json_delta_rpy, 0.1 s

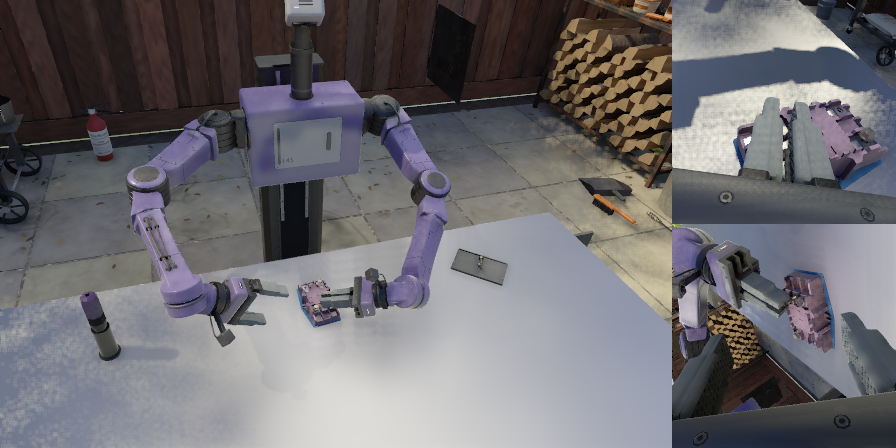R 590 -203 140, -16 82 -54, -3 -55 -83, 86. L 537 -56 61, -36 -90 -26, -93 38 0, 10. Base. Camera 1320 -309 958, -74 25 -62, 29 96 4

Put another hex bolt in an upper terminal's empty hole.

{"left": {"position": {"x": 0.0, "y": -0.1, "z": -1.0}, "grip": 0.00}}
